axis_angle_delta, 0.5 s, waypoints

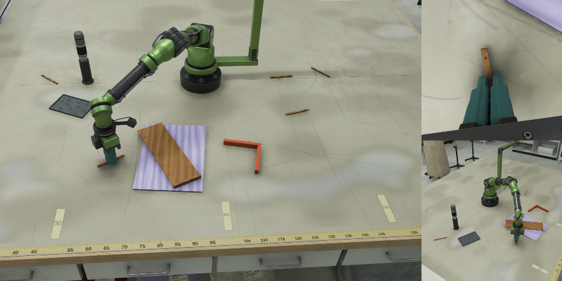R 452 -327 19, 0 0 -100, 86 50 0, 7. Camera 1506 -98 1079, -73 7 -68, 8 100 2

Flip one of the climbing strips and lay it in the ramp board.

position: 1.9 7.2 4.0; rotation: -0.05 -0.11 -0.99 1.7; gripper: 0.0
